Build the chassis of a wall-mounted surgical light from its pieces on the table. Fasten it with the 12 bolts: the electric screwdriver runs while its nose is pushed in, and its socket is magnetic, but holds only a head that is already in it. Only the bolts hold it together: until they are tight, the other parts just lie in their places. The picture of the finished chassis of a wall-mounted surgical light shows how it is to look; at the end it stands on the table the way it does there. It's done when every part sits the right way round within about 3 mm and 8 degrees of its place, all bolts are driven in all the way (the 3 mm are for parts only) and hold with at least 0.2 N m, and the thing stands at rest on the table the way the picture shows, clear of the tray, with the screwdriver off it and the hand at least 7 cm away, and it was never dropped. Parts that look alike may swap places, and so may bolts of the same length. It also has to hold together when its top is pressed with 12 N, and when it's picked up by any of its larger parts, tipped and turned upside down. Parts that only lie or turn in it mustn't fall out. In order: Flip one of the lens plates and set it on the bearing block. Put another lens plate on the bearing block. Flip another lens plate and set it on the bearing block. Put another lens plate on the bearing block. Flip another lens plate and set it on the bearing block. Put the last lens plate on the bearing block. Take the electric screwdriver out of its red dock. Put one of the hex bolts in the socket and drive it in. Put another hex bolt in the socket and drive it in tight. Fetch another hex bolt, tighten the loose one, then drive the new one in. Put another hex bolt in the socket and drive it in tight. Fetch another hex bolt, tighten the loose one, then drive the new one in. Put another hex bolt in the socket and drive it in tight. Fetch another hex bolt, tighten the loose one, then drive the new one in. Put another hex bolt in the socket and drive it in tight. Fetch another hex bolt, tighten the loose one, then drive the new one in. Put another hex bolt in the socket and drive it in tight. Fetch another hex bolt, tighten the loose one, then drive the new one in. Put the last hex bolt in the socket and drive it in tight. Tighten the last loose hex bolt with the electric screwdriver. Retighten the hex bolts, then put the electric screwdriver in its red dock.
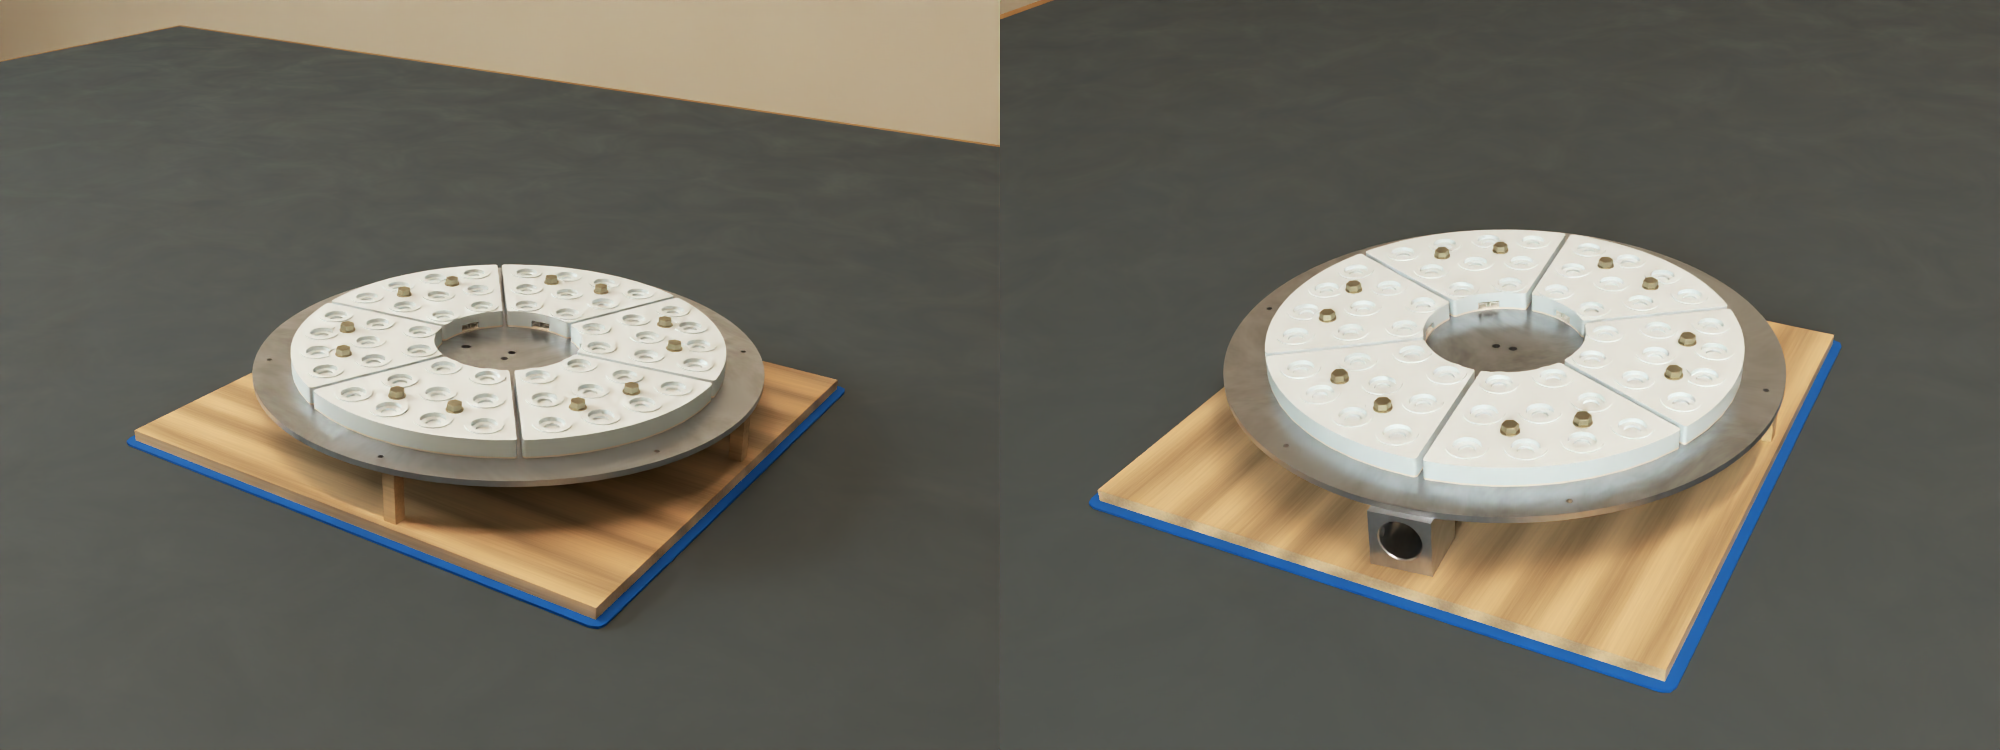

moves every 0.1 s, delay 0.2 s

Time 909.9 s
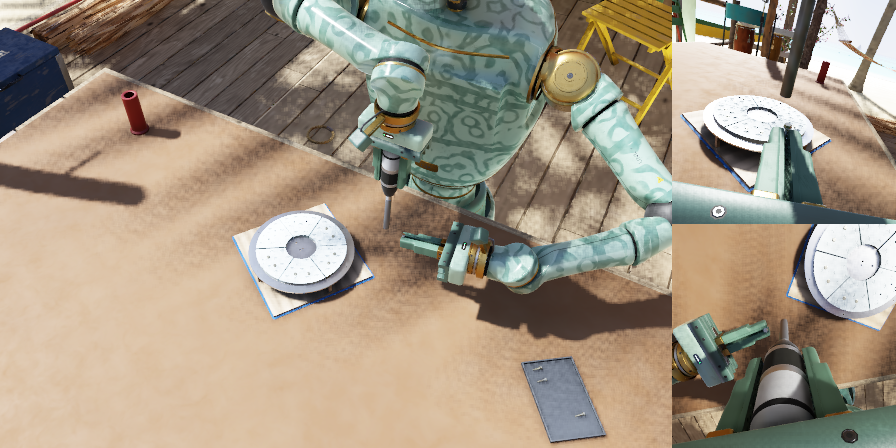C549 R524677429500600501414500551033e479622488 L529714429408508539539501592002e650696424

hold
hold
hold
hold
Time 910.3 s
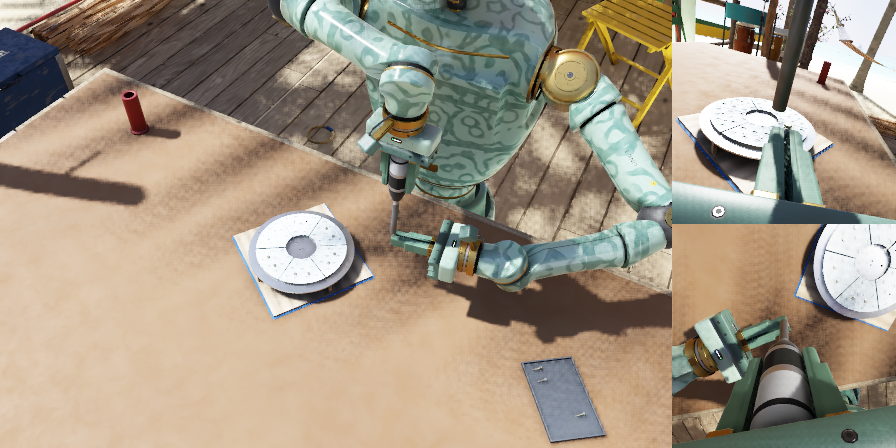C549 R526677427501600500414501551033e482623486 L526714430408508539539501592002e647697422

hold
hold
hold
hold
hold
hold
hold
hold
hold
L500499501
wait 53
R501500503
R502502506
R502503507
R502505507
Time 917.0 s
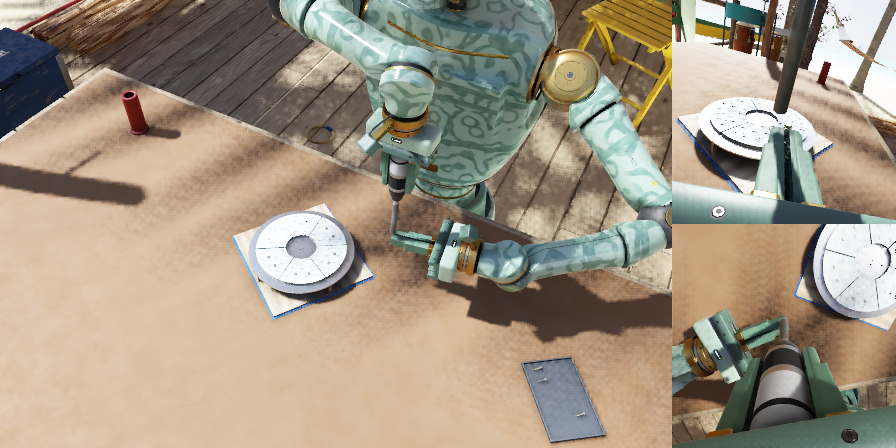C549 R526678428501600500414501551033e482623486 L526714430408508539539501592002e647697422

R501506505
R501507503
R500506501
R501507501 L500497501500500501500
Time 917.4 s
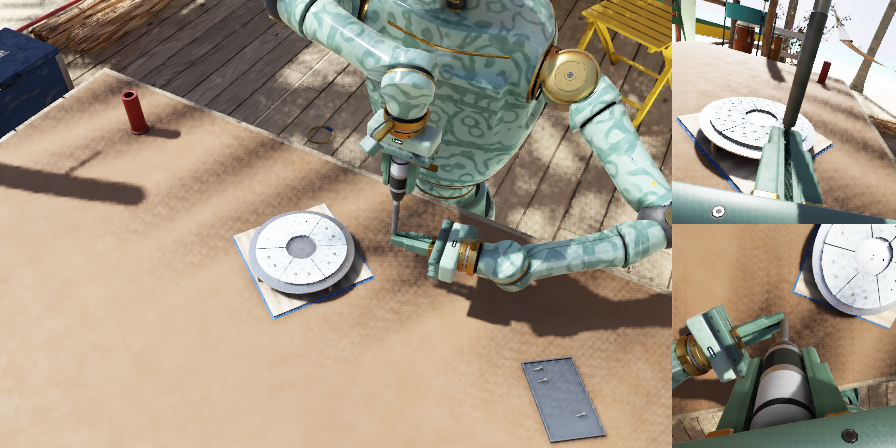C549 R527680430501600500414501551033e481623487 L526714430408508539539501592002e647697422

hold
hold
R500502501
hold
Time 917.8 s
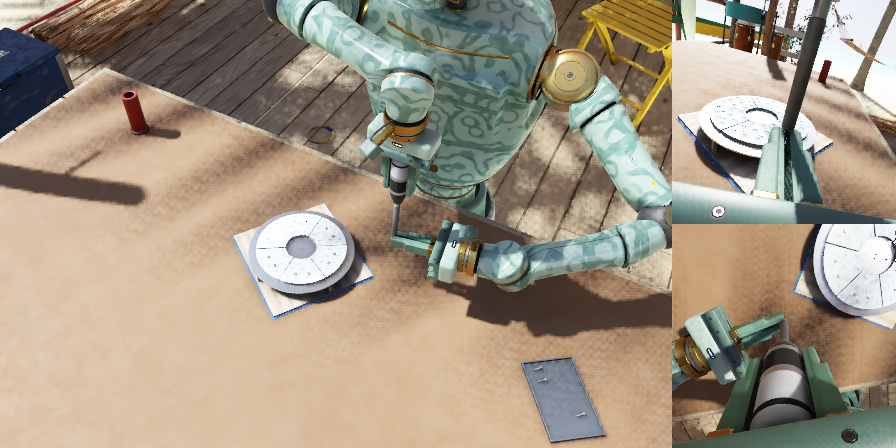C549 R527682430501600500414501551033e480624487 L526714430408509539539501592003e647697422

hold
hold
R500499501 L500498501
R500498501
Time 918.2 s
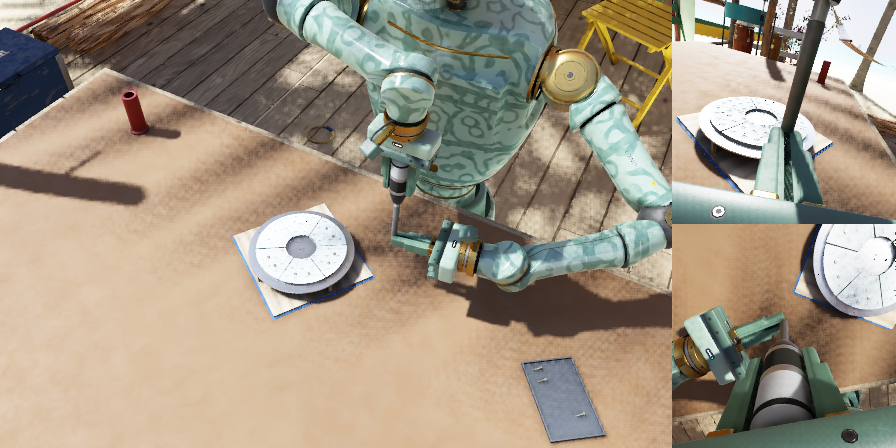C549 R527682430501600500414501551033e480624487 L526714430408508539539501592003e647697422

L500499500500500500500
R501501501
hold
hold
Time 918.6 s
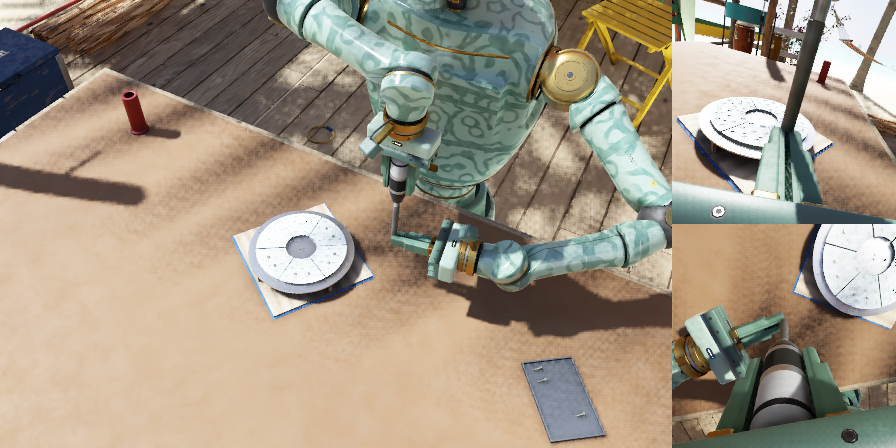C549 R527681430501600500414501551033e480623487 L526714430408509539539501592002e647697422

hold
hold
hold
hold
hold
R500500501
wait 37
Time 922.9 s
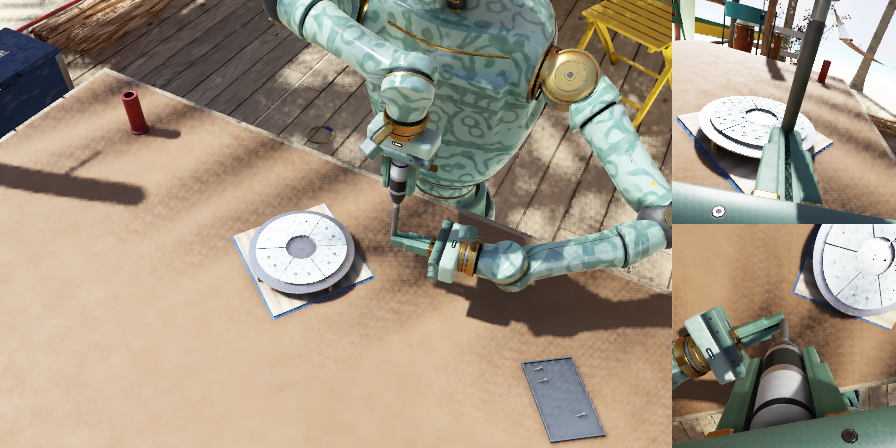C549 R527682430501600500414501551033e480623487 L526714430408509539539501592002e647697422

hold
hold
L500499501500500500514
L500499501500500500507
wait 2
L501499500
L504499499500500501496
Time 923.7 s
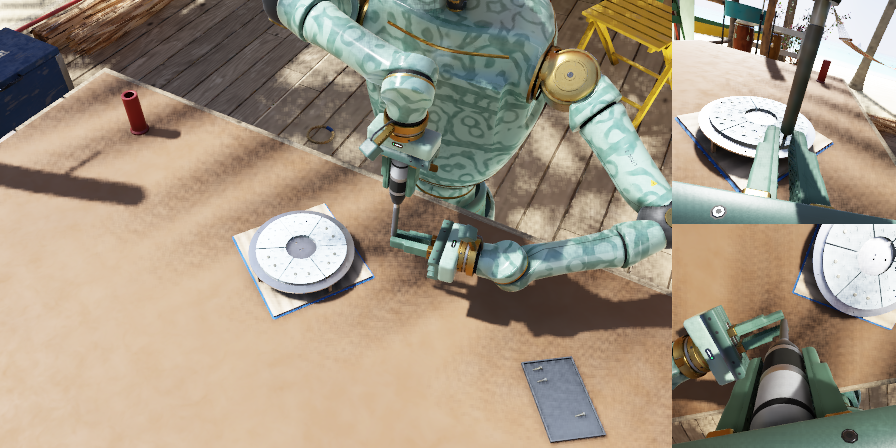C549 R527682430500600500414501551033e480624487 L526714430408509539540501592010e646697422

L507499498500500500497
L513499495501499499500
L518499492502499498500
R492500504 L521500490505498496503
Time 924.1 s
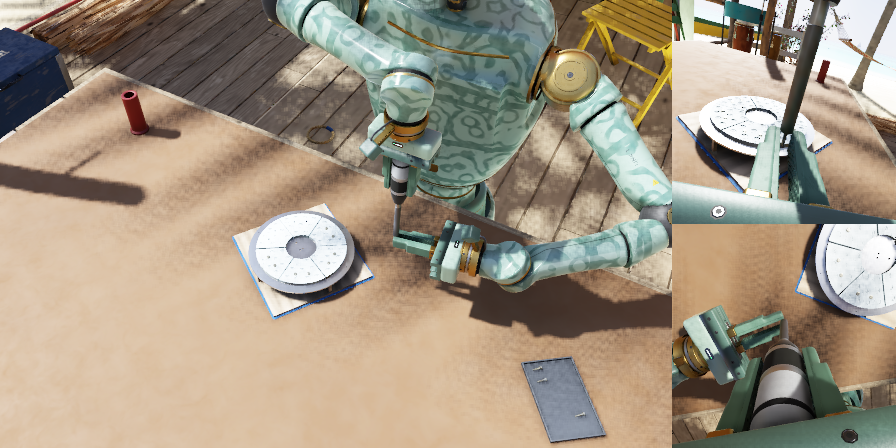C549 R527682430502600499414503551033e480624487 L528714430409509539540501592009e647697423

R489501507 L519501490508498493506
R478503512 L513502491511497490500
R468505518 L509503491513496488500
R460507523 L508503491514496487500
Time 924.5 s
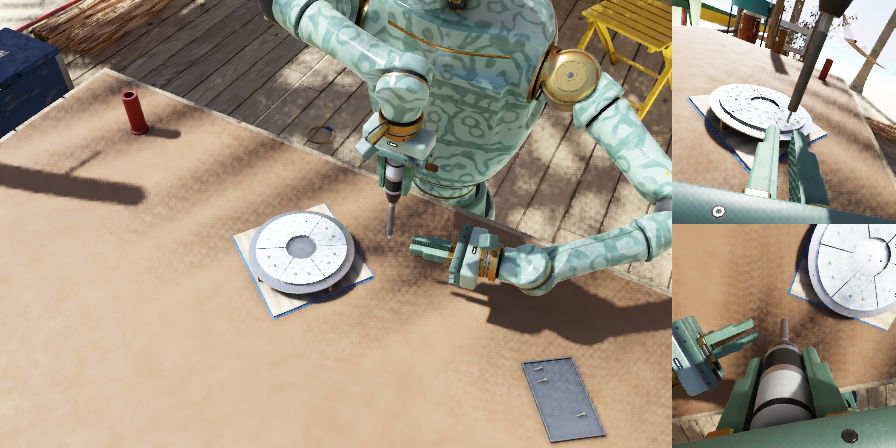C549 R524683432500600500414500551033e478624488 L535714425408513538537490592010e653692424

R456509526 L509503491514496487500
R453509527 L509503491514496487500
R452509527 L508504492514496487500
R452509527 L509504492514496487500
